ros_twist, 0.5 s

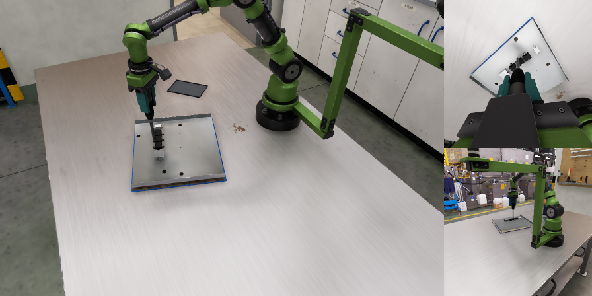R 467 -55 164, 0 1 -100, -71 -70 0, 30. Camera 634 802 752, -33 -66 -67, -90 44 0

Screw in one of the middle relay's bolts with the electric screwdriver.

twist: {linear: {x: 0.000, y: 0.003, z: -0.016}, angular: {x: 0.00, y: 0.00, z: 0.00}}
gripper: {position: 0.000}
